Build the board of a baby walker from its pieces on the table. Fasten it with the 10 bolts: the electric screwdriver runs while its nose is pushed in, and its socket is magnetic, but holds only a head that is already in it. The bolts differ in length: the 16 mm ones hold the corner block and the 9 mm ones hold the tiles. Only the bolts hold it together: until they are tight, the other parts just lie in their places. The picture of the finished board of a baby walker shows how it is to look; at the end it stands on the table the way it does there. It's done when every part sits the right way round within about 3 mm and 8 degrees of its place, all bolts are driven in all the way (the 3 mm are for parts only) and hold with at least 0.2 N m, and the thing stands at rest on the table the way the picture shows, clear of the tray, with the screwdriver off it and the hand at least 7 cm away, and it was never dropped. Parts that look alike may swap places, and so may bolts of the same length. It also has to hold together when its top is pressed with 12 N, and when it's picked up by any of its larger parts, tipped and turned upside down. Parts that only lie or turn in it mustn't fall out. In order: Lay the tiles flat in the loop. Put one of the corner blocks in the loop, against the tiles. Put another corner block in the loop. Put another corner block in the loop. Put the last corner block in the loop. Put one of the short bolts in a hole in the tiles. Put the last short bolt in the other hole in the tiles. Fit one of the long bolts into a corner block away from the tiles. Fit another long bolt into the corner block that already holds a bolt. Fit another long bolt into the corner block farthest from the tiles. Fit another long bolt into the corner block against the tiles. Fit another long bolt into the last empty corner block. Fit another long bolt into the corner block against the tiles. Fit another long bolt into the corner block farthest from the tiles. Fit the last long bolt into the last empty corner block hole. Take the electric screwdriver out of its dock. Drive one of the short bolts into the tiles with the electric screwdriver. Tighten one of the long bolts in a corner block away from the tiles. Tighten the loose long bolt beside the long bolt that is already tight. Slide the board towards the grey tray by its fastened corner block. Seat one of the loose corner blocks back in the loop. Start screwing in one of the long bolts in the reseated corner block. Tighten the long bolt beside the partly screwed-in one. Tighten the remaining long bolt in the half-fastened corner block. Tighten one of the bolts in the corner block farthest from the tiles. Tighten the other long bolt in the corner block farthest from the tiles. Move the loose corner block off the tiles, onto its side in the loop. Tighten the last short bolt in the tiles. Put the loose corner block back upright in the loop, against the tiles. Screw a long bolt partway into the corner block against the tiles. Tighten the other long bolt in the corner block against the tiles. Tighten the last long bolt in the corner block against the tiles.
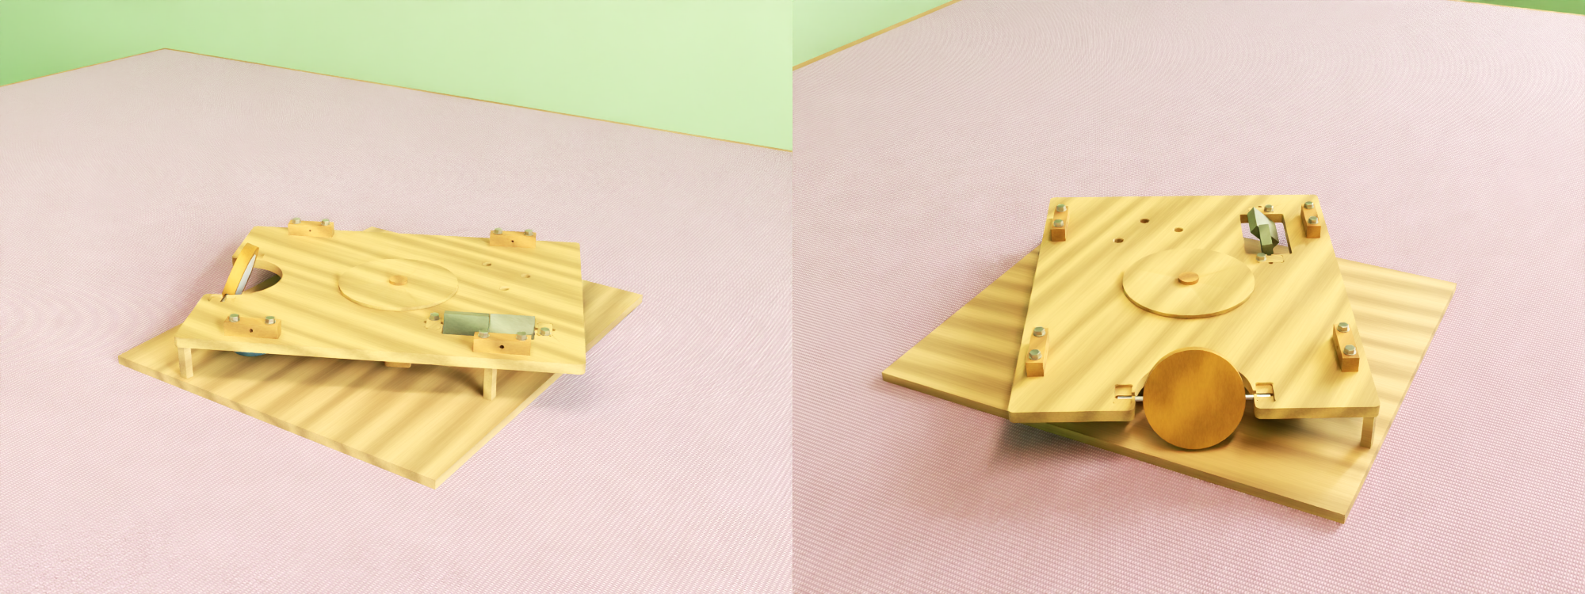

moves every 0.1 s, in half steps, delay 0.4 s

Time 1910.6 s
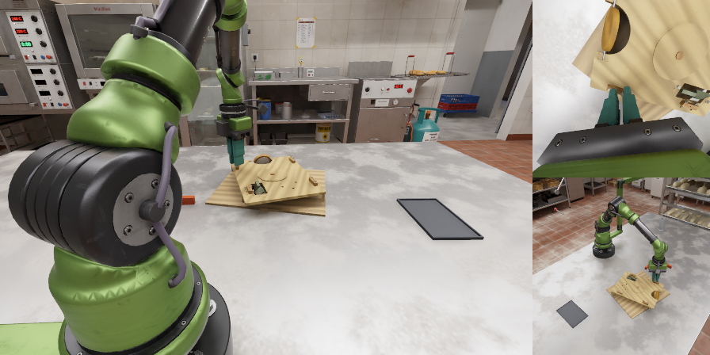C526 R473569410500600501567500426012e482474342

hold
hold
hold
hold
hold
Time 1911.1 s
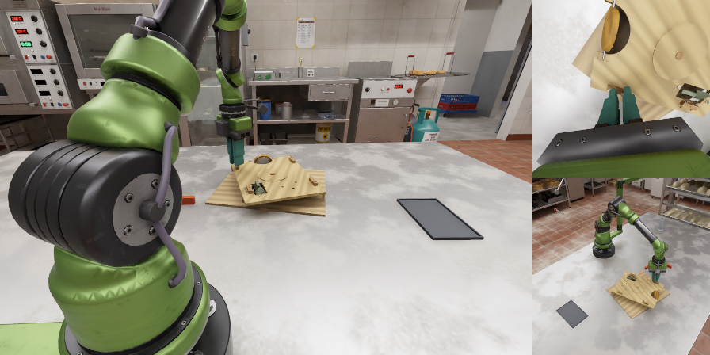C526 R473569410500600501567500426012e482474342

R500512497
hold
hold
hold
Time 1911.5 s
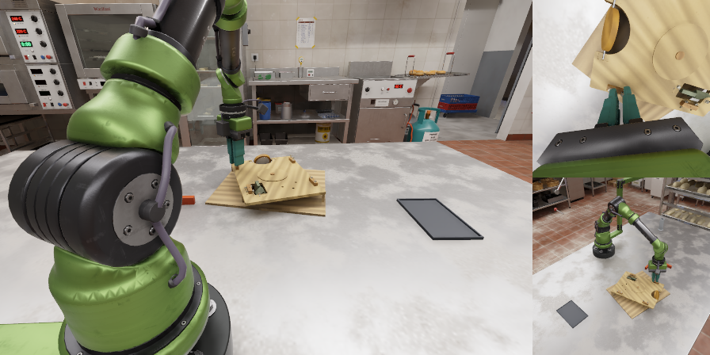C526 R473569410500600501567500426012e482474342

hold
hold
hold
R500512497497502500497
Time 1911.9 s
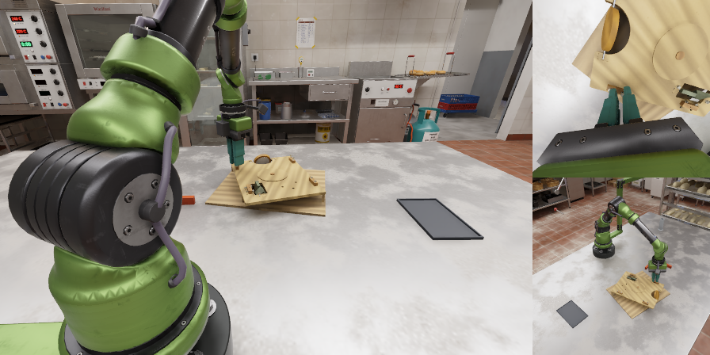C526 R473569410500600501567501426012e482474342

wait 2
R500512497497500500508
R500506500500500500497
R499500501
hold
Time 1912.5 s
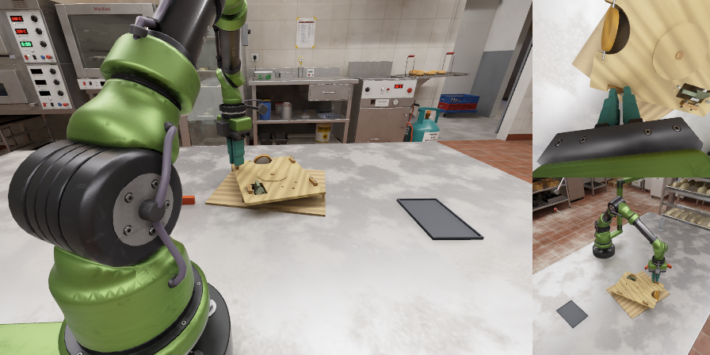C526 R473569410500600501567500425008e482474342

R500500500500502500508
R500500500500502500508
R500500500500500500500
hold
